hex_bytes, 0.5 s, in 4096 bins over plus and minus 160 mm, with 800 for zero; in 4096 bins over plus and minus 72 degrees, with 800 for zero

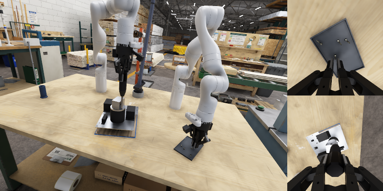R -79 191 670, 0 100 0, -39 0 -92, 34. L 307 462 554, 0 100 1, -35 -1 93, 8. Camera 501, 4 39 92, 99 -10 0

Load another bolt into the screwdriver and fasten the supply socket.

8017FF813800800800B7C7FB80488680680680AE49
